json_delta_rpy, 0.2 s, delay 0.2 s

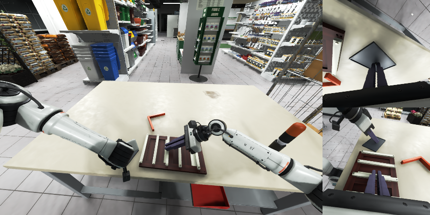R 471 -6 38, 3 74 -67, 100 -3 0, 7. L 457 237 20, 52 37 -77, -58 82 0, 6. Base. Head 4 38. Camera 155 6 539, 79 6 -61, 7 -100 0

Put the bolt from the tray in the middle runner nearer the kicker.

{"right": {"grip": 0.07}, "left": {"position": {"x": 0.8, "y": -1.3, "z": 16.0}, "rotation": {"roll": -0.6, "pitch": 0.1, "yaw": 0.4}, "grip": 0.00}}
